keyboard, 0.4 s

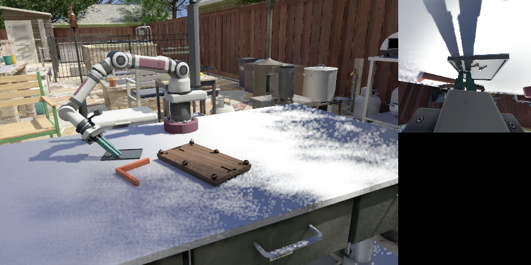R -329 425 1064, 73 67 -15, 20 0 98, 6. Camera 444, -1 31 95, 100 3 0

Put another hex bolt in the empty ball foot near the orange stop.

> d13 r56 s7 q4 j4 x6
